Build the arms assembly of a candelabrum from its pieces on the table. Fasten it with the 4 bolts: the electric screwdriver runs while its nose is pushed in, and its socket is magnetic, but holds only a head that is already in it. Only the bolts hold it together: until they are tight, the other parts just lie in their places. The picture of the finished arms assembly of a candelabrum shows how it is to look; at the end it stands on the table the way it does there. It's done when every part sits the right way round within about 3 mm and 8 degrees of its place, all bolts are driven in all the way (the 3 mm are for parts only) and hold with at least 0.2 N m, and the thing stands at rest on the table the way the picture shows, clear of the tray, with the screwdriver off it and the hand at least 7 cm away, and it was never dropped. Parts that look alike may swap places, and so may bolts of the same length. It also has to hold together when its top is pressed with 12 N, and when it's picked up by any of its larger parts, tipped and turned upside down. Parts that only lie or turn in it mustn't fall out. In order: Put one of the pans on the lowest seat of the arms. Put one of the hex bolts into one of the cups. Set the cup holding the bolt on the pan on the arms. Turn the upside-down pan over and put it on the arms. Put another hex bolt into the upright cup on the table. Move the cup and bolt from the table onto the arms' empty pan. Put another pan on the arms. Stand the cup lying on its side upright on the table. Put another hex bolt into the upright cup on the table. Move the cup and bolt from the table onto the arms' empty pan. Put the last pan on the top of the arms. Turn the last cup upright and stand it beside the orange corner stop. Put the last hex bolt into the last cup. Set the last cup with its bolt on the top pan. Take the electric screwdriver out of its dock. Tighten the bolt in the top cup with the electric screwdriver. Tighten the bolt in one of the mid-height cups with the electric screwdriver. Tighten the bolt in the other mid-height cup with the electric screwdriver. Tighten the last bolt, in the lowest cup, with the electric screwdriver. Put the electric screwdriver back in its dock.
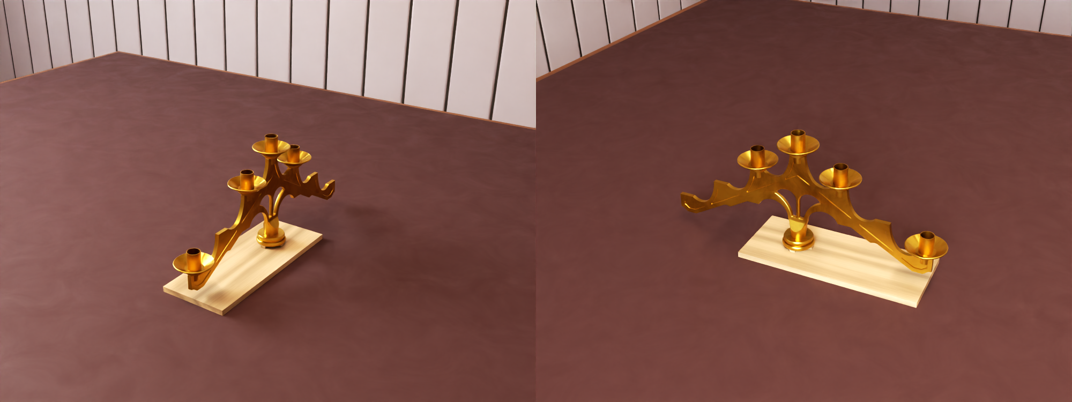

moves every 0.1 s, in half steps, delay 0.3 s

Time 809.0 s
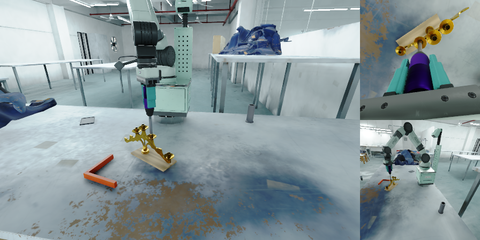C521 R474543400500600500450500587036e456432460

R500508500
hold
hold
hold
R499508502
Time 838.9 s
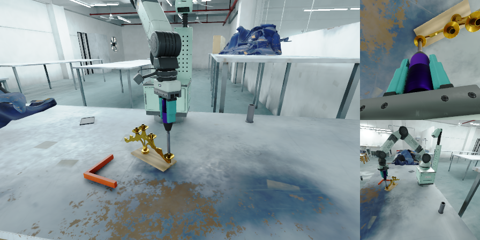C521 R491551386500600499446501584036e464443446

R498502499
hold
R502500501
R502502501
R501502503
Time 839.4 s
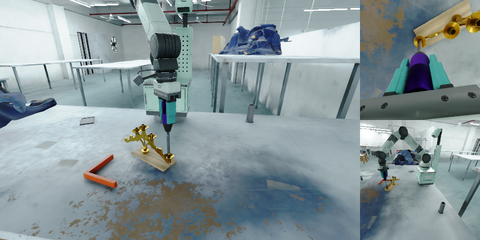C521 R491552386500600499445501584036e464444445

R499502502
hold
R501498498
R501498498
hold
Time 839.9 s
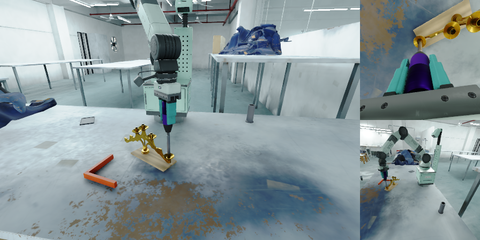C521 R491553387500600499445501584036e464444445

hold
hold
hold
hold
hold
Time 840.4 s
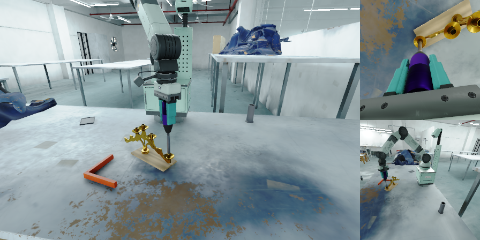C521 R491553386500600499446501584036e464444445

hold
hold
hold
hold
hold
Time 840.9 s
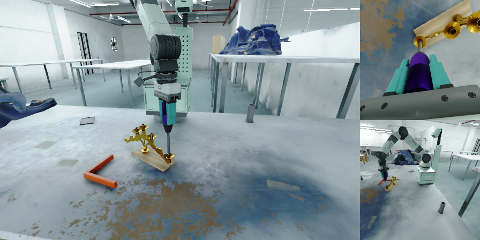C521 R491553386500600499446501584036e464444445

R499498502
R499500502
hold
R500502500
R500504500
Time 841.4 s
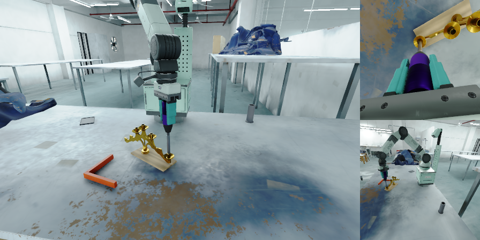C521 R491553387500600499446501584036e464444445

hold
R500502500
R501504498
hold
R501504498
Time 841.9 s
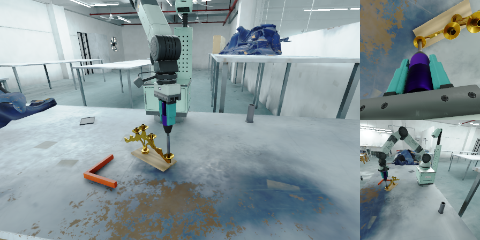C521 R491554387500600500446500584036e464444445

hold
hold
R501506498
R501508498
hold
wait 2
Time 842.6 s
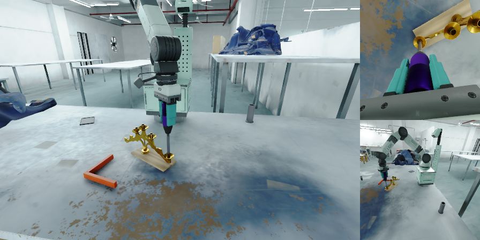C521 R491554386500600500446500584036e464445444

hold
hold
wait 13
R500500500
R501496498
R501494498
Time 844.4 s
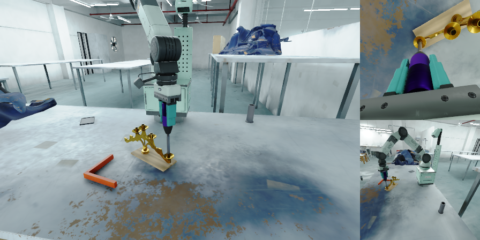C521 R491554386500600500446500584036e464445444

R502494496
hold
R501496498
hold
hold
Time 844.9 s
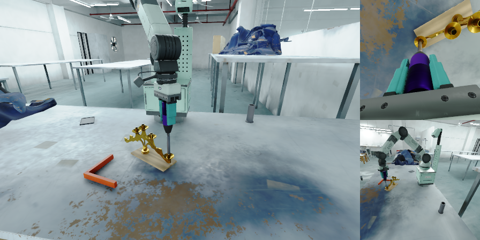C521 R492553386500600499446501584036e464444445

hold
R499498502
hold
hold
R500500500
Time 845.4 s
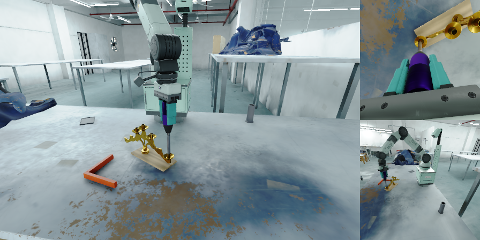C521 R492553386500600499445501584036e464444445

R500502500
R500504500
hold
R500502500
R500504500
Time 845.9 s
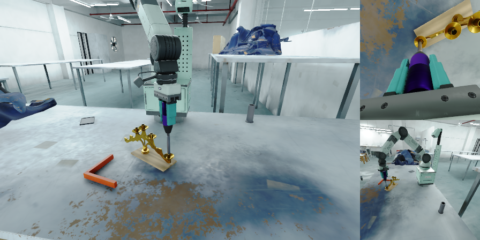C521 R491554386500600499446501584036e464444445

R501506503
R500508504
hold
R499506502
hold
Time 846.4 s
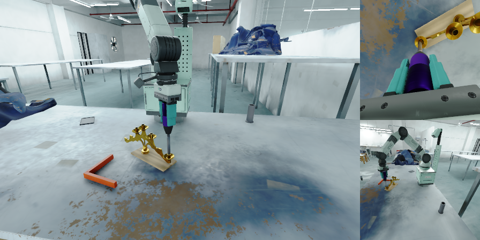C521 R492554386500600498445502584036e464444445

hold
hold
hold
hold
hold
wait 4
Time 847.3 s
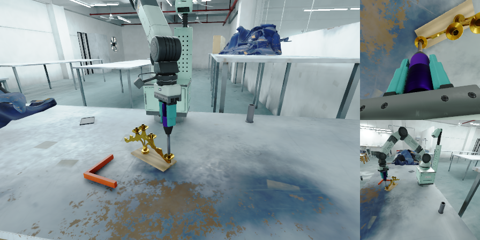C521 R492554386500600498445502584036e464445444

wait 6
R500500504
R500496504
R500494504
R498492504
R499494502
hold
hold
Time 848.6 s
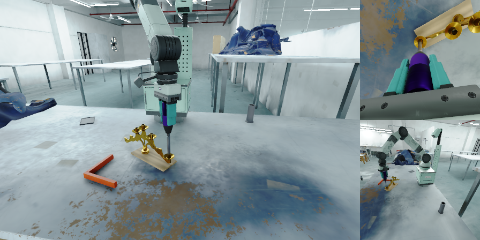C521 R492554387500600499445501584036e464444445

hold
hold
R499496497
hold
R500498500
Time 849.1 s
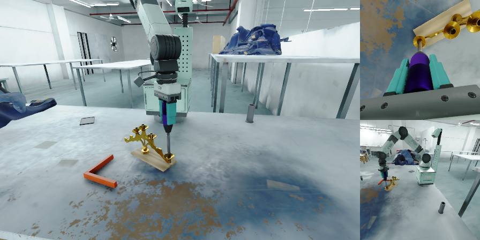C521 R491553387500600499446501584036e464444445

R500502500
R500502500
R500502500
R500502500
R500502500
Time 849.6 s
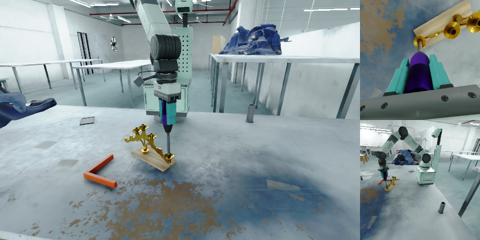C521 R491554386500600499446501584036e464444445

R500502500
R500502500
R500504500
R500506500
R500506500
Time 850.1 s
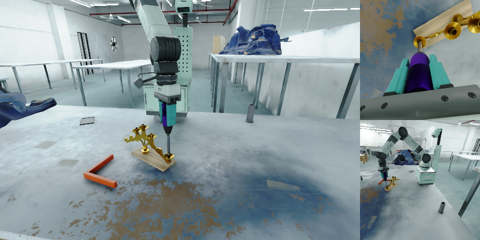C521 R491554386500600499446501584036e464445445

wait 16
R500506500
R500508500
hold
hold
R500508500
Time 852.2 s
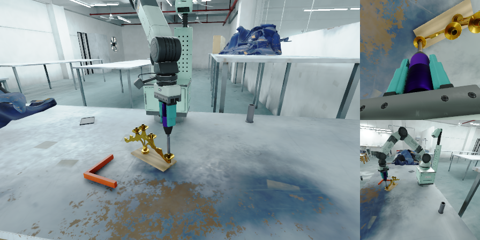C521 R491555386500600500446500584036e464445444

hold
R500508500
hold
R500508500
hold
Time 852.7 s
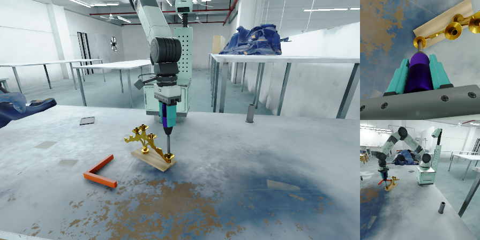C521 R491555386500600500446500584036e464445444

R500508500
hold
R500510500
hold
hold
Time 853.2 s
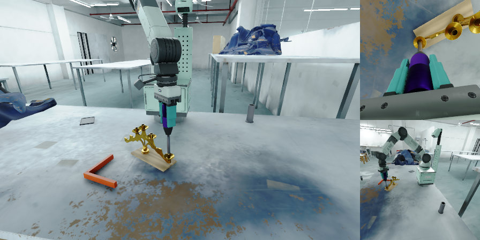C521 R491555386500600500445500584036e464445444

hold
hold
hold
hold
hold
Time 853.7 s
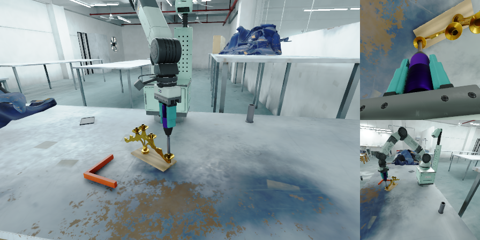C521 R491556386500600500445500584036e464445444

hold
hold
hold
hold
hold
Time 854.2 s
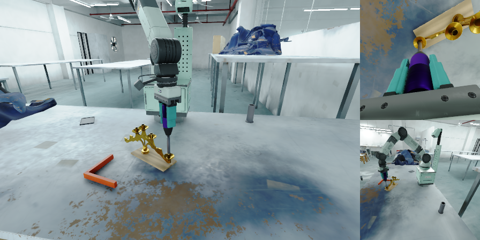C521 R491556386500600500445500584036e464445444

R499508502
hold
R498508504
hold
hold
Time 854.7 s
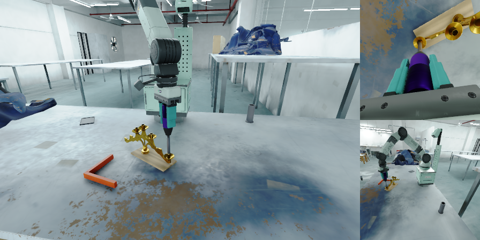C521 R491556386500600499445501584036e464445444

R499508502
R499510502
hold
hold
hold
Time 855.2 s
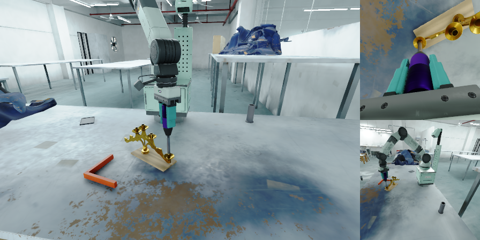C521 R491556387501600499445501584036e464445444

hold
hold
R499510502
hold
hold
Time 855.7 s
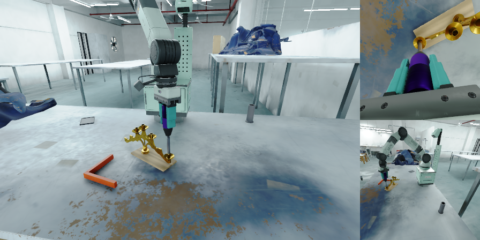C521 R491556387501600499445501584036e464445444

hold
hold
R499510502
hold
hold
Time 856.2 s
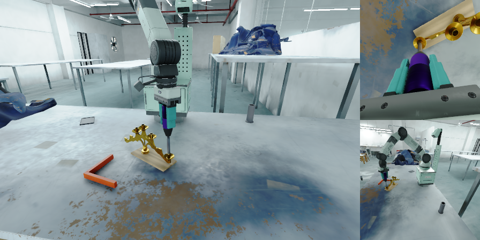C521 R491557387501600499445501584036e464445444

hold
hold
hold
hold
hold
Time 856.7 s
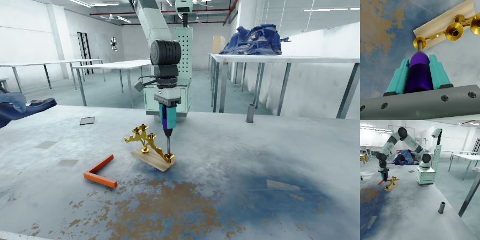C521 R491557386500600499445501583036e464446444

R499510502
hold
hold
hold
R498508504
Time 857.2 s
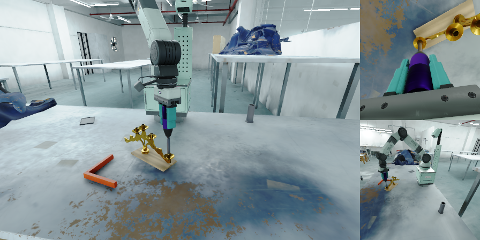C521 R491557386500600499444501583036e464446444

hold
hold
hold
hold
hold
hold
